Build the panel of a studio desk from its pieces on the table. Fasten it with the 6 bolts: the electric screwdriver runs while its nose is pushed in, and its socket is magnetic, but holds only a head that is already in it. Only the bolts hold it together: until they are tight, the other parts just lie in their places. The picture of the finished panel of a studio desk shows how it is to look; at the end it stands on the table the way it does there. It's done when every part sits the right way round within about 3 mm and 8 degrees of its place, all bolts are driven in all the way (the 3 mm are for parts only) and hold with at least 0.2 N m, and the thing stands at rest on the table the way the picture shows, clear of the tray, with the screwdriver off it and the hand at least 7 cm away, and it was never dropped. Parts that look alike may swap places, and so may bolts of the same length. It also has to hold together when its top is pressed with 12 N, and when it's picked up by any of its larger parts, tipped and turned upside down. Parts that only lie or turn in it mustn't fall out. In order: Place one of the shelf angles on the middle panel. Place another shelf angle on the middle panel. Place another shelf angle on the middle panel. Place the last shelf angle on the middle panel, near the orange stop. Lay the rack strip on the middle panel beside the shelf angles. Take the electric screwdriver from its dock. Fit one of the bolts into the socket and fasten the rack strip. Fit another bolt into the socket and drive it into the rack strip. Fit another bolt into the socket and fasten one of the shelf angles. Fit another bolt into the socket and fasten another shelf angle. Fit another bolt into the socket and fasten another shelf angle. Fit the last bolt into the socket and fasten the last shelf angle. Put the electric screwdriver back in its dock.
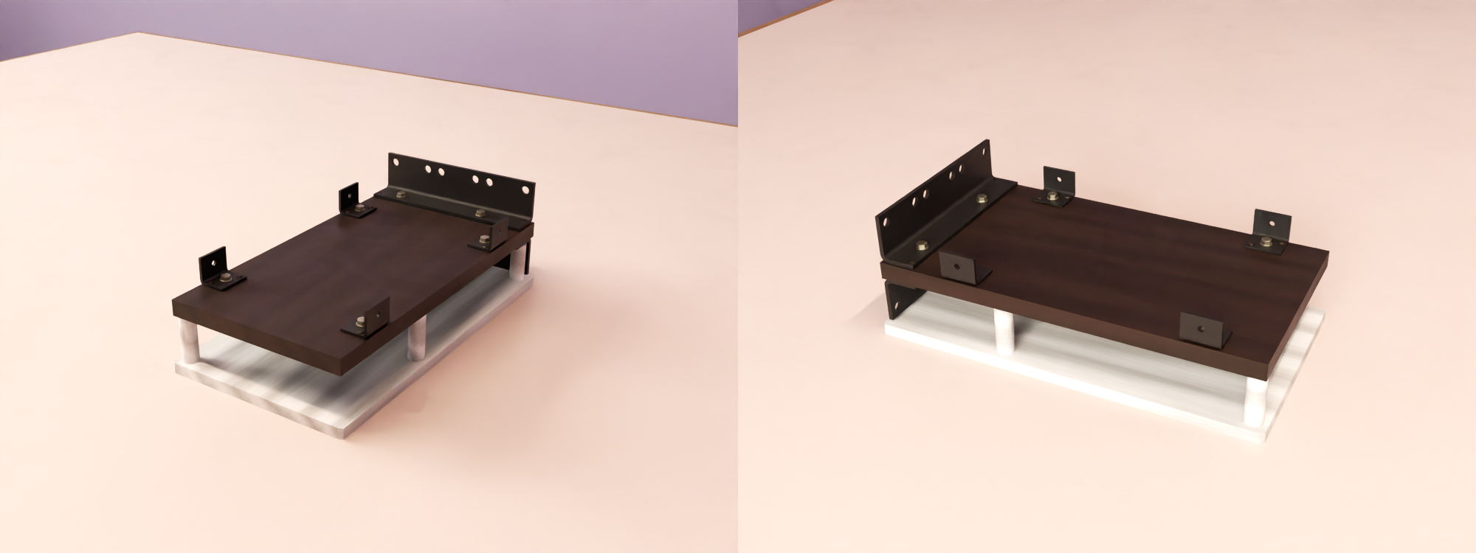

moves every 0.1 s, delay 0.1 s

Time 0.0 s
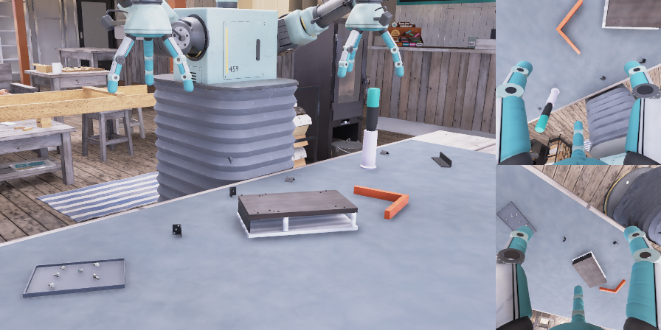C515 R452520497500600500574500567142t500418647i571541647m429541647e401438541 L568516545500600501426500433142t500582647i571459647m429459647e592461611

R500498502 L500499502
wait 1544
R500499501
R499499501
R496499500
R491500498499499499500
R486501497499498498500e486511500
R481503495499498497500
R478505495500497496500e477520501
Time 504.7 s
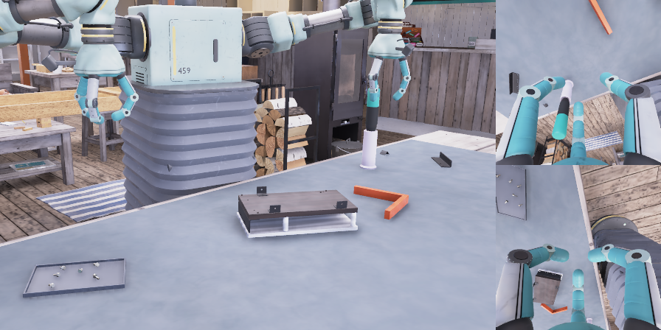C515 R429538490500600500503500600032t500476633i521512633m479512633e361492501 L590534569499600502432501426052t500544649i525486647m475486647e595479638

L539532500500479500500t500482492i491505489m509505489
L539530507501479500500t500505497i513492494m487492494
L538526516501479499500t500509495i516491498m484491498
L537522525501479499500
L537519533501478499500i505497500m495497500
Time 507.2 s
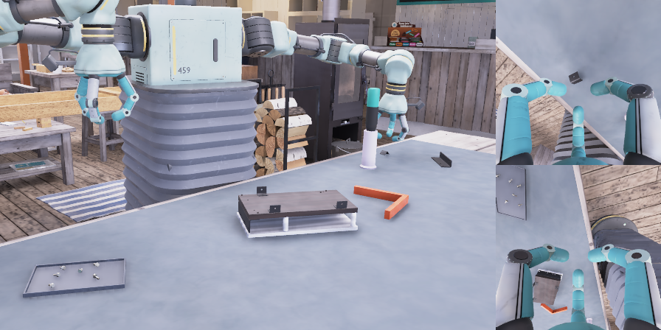C515 R429538490500600500503500600032t500476633i521512633m479512633e361492501 L614579642494600508558509419040t500528633i524486633m476486633e574510692

L499507502
hold
hold
hold
hold
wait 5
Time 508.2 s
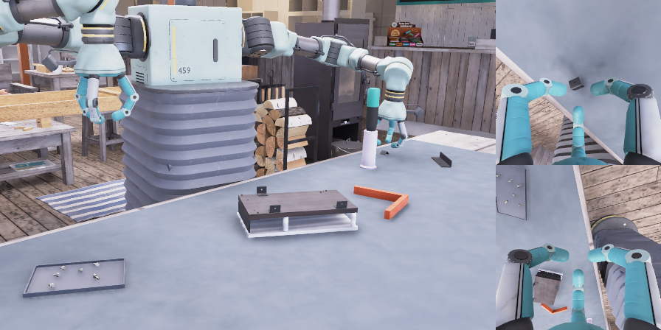C515 R429538490500600500503500600032t500476633i521512633m479512633e361492501 L614583643494600507558509419040t500528633i524486633m476486633e574511692

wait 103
Lt500499500
L499502502
L499508503i499500500m501500500
L499513504500501500500
L499516503
L499514502
L498512502e503497497
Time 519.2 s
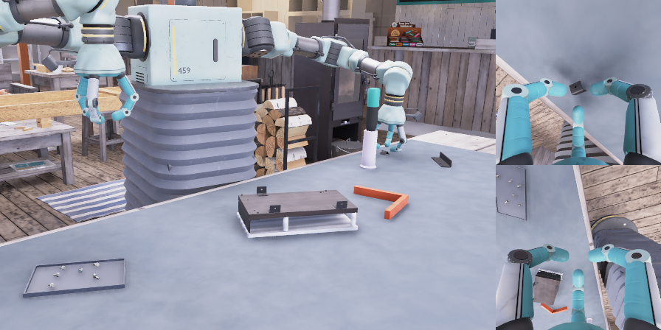C515 R429538491500600500503500600032t500476633i521512633m479512633e361492501 L614588644494600507558509419039t500527633i523486633m477486633e574512692

L498508502
hold
hold
hold
Lt500499500i498501500m502501500
Lt500496500i496503500m504503500
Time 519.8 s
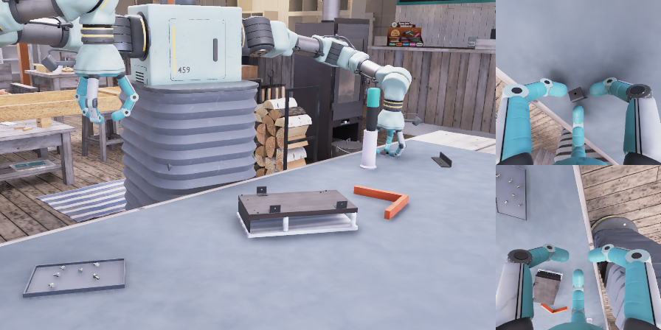C515 R429538490500600500503500600032t500476633i521512633m479512633e361492501 L614591644495600507558509419038t500527632i523486633m477486633e574511691

Li496503500m504503500
Lt500496501i495503500m504503500
Lt500497501i495503500m505503500
Li495503500m505503500
Lt500497501i495503500m505503500
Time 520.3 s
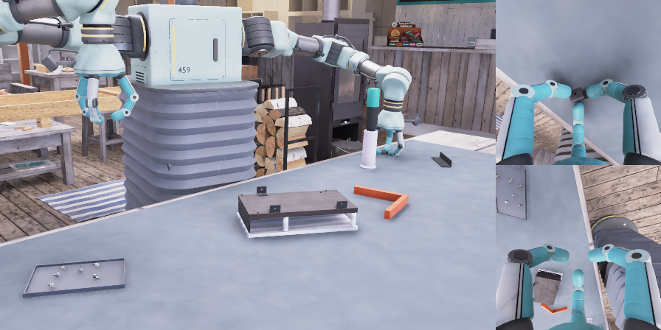C515 R429538490500600500503500600032t500476633i521512633m479512633e361492501 L614591644495600507558509419025t500522632i517490633m483490633e574511691

Lt500496500i499500499m501500499
Lt500496500
Lt500495500m500499499
Lt500496500
Lt500501499i499501499m501501499
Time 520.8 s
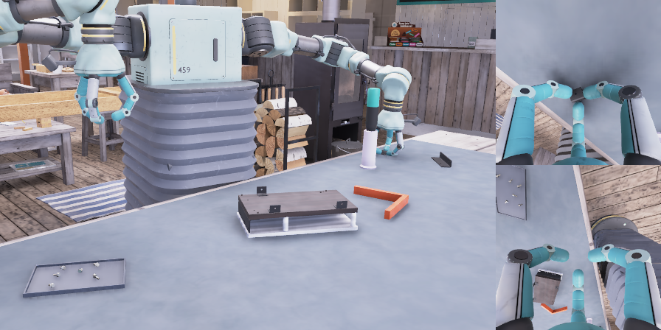C515 R429538490500600500503500600032t500476633i521512633m479512633e361492501 L614591644494600507558509419020t500516633i517490633m483490633e574511691

Lt500500498i495503497m505503497
L499499501499500499500t500499498
L499498503497500498500
L498498504496500497500
L498498504495500497500
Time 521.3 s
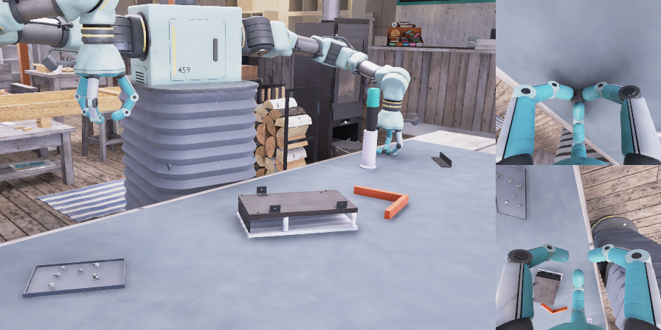C515 R429538490500600500503500600032t500476633i521512633m479512633e361492501 L614591645496600506558507419017t500515631i515492631m485492631e573511692

L498497504495500496500
L497497504495500496500m504501499
L497498504496500497500t500499500
L497498503496500497500i498501500m502501500
L497498503497500498500t500498499i497502499m502502499
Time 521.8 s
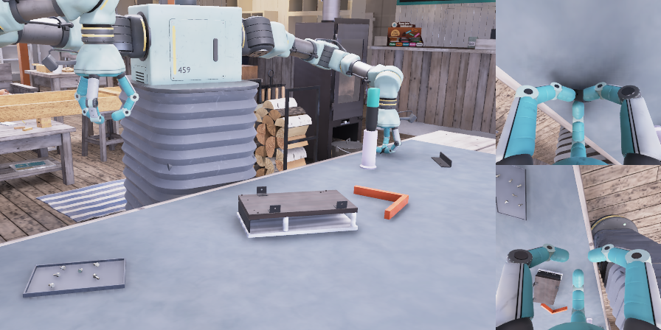C515 R429538491500600500503500600032t500476633i521512633m479512633e361492501 L613591646501600499558498418011t500514631i512493630m489493630e567514697

L496498503497500498500t500497499i497502499m503502499
L496499504497500498500t500498500
L497499504497500498500t500498500i498501499
L498499502500500500500t500498500i497502499m503501499
L499499501505500504500t500497499i497502499m503502499
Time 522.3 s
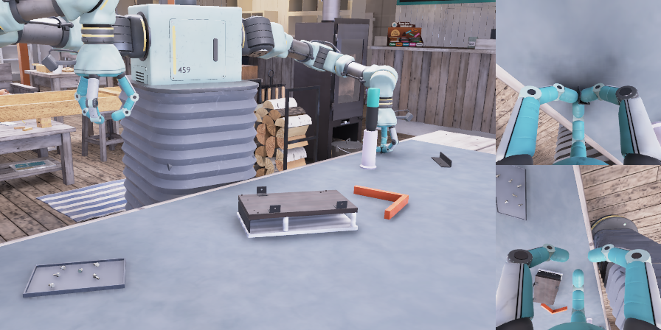C515 R429538491500600500503500600032t500476633i521512633m479512633e361492501 L612591647504600494558493419004t500511630i509495629m492495629e563516701

L500499499507500505500t500499500i499500500m501500500
Lt500506502i505497502m495497502
L499499500t500512503i511494503m489494503
Lt500512502i511494503m489494503
hold
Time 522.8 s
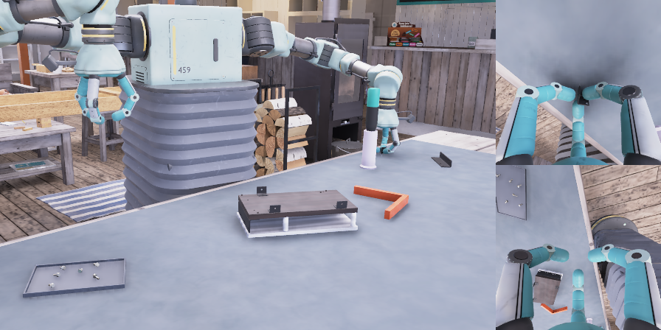C515 R429538490500600500503500600032t500476633i521512633m479512633e361492501 L612591647499600500558501418018t500518632i514492631m486492631e567513698

Li504498501m496498501
Lm498499500
hold
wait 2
L500495501
L500490501
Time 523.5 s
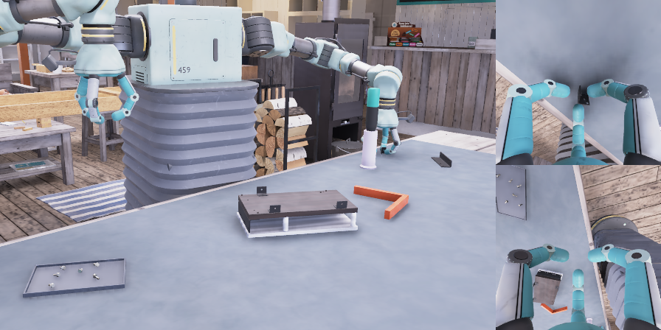C515 R429538490500600500503500600032t500476633i521512633m479512633e361492501 L612591647499600500558501418030t500523633i520489633m480489633e567513698

L500486501500503500500
L500484501500506500500
L500486501500512500500e500497501
L501491501500516500500t500501500i501499500
L501496502500519500500
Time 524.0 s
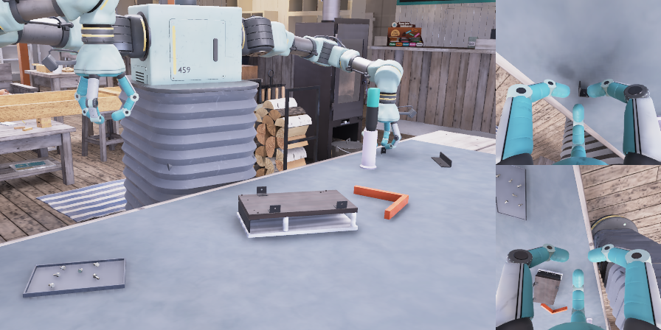C515 R429538490500600500503500600032t500476633i521512633m479512633e361492501 L612586647499600500552500415030t500523633i520489633m480489633e567511698

L502497501500520500500
L502498502500521500500
L502498502500521500500i501500500m499499500
L502498502500521500500
L501498502500520500500e501498499
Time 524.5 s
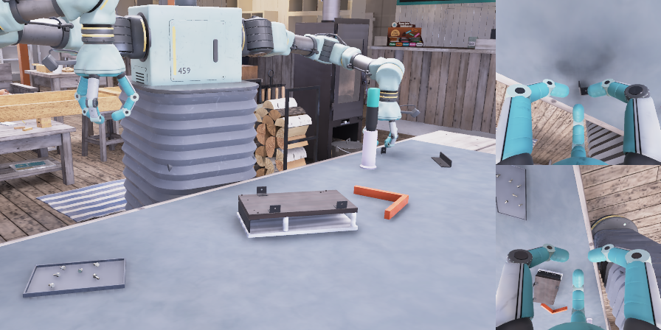C515 R429538490500600500503500600032t500476633i521512633m479512633e361492501 L614585648499600500523501403031t500524633i521488633m480488633e568509698

L501498502500520500500
L501497502500520499500t500501500m499500500
L501498501500519500500
L501498501500516500500
L501498501500510500500
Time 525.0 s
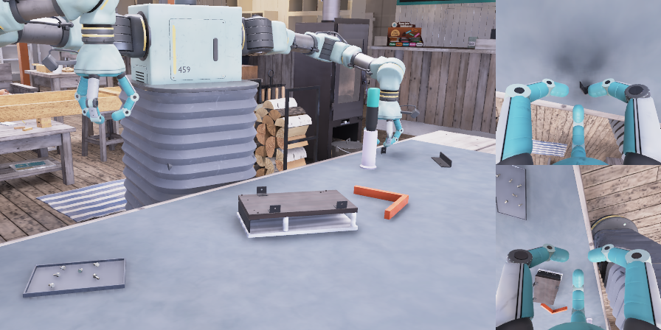C515 R429538491500600500503500600032t500476633i521512633m479512633e361492501 L614585649499600501492500400033t500525632i521488633m479488633e568507698

hold
hold
hold
hold
L499499500
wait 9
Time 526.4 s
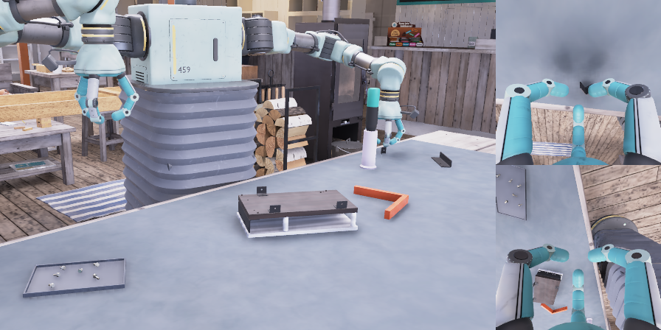C515 R429538491500600500503500600032t500476633i521512633m479512633e361492501 L615585649499600501484500401033t500525632i521488633m478488633e569506698

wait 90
Lt500497500i498501500m502501500
L499501500499499500500t500498499i498501499m502501499
L500505500499496500500t500497499i495502498m505503498
L500508500500494500500t500495498i493504496m507504496
L500509500500494500500t500494497i492505495m508505495e502506497
L497507500500496499500t500494497i493504496m507504496
L493503501t500496499i495503498m505503498
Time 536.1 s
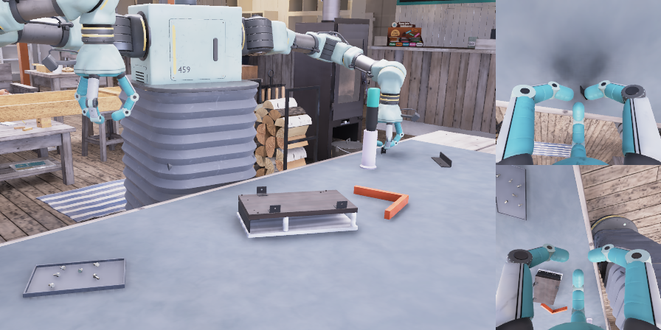C515 R429538490500600500503500600032t500476633i521512633m479512633e361492501 L615588648499600500490500401016t500518630i513493628m486492628e569507697

L489500502500499500500t500497500
L488499502t500497500i497502500m503501500
L488500501t500496500i497502500m503501500
L490501501i497502500m503502500
L493501501t500502503i505497505m495497505
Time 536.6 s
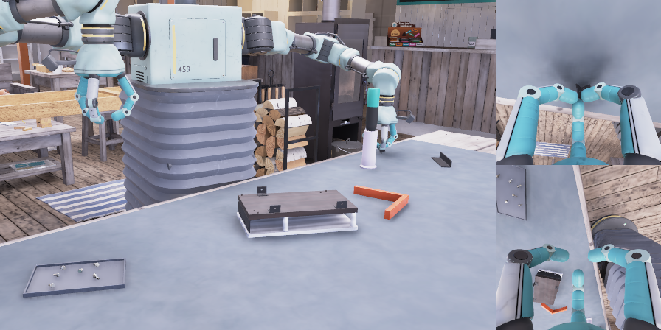C515 R429538491500600500503500600032t500476633i521512633m479512633e361492501 L611589649499600500491500400005t500512629i508496627m492495627e567508699

L496500501t500507503i508495505m492496505
L497499500499500500500t500508503i509495504m491495504
L497497499497500500500t500504501i504497502m496498502
L496497498496500500500t500505501i506496501m494497501
L496496499495500500500t500504500
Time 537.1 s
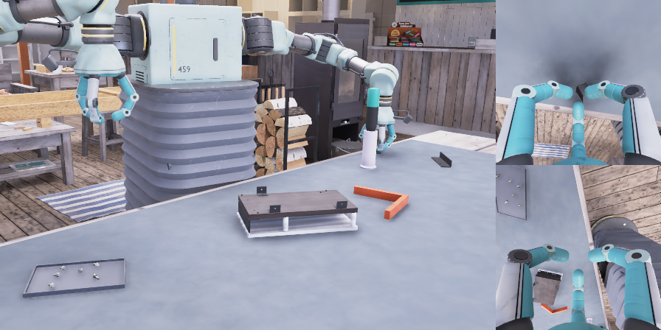C515 R429538490500600500503500600032t500476633i521512633m479512633e361492501 L609589649499600498491498400021t500519632i516491632m484491632e566509700

L496497499m497498500
hold
hold
hold
hold
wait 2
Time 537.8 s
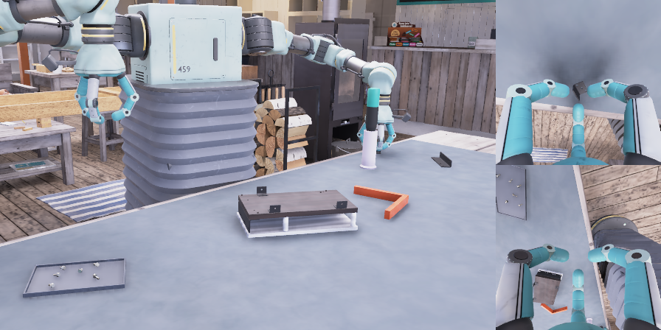C515 R429538491500600500503500600032t500476633i521512633m479512633e361492501 L608589648499600495491495401030t500523632i520488633m480489633e564510701

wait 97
L499500501500501500500
L499501502502503500500
L499503502503504500500
L499504502504505499500
L499504502504505499500
L499502502
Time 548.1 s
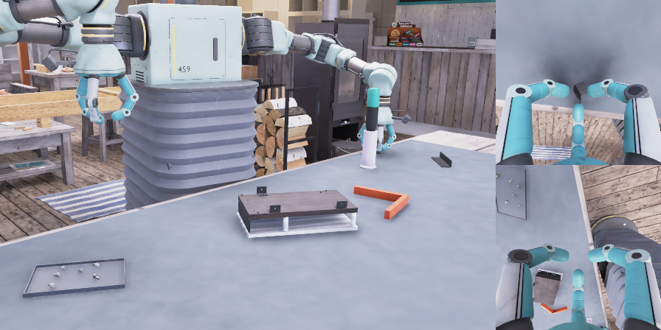C515 R429538490500600500503500600032t500476633i521512633m479512633e361492501 L608590649499600498487498401030t500523632i520488633m480489633e565509700

hold
hold
Lt500497500i498502500m502501500
Lt500494500i495503500m504503500
hold
Lt500496500i495503500m504503500
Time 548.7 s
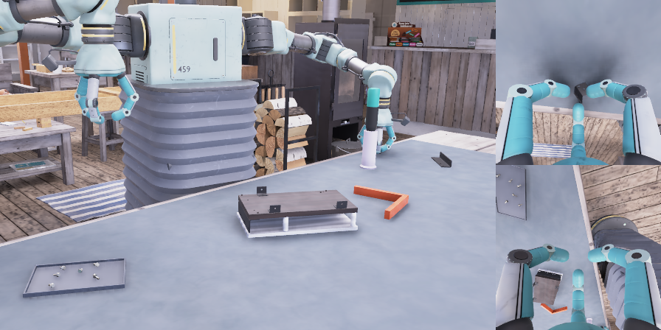C515 R429538491500600500503500600032t500476633i521512633m479512633e361492501 L608591649500600500484500401026t500520633i519489633m482490633e566508700

Lt500497500i495503500m505502500
Lt500497500i495503500m505502500
Lt500496500i495503500m505502500
Lt500496500i495503500m505503500
Lt500496500i495503500m505503500
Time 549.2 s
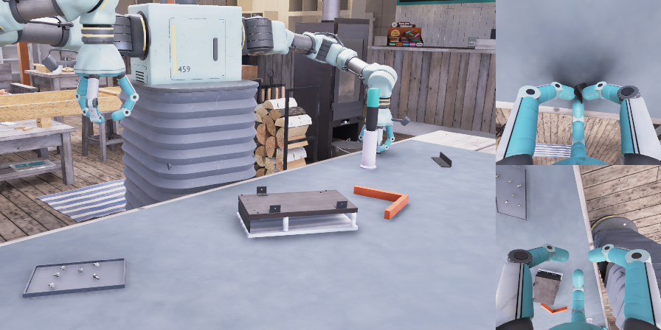C515 R429538490500600500503500600032t500476633i521512633m479512633e361492501 L608591649500600500484500401011t500514633i511494633m489493633e566508700

Lt500496500i495503500m505503500
Lt500495500i495503499m505503499
Lt500499499i498501498m502501498
Lt500497497i495503495m505503495
Lt500495495i492505492m508505492
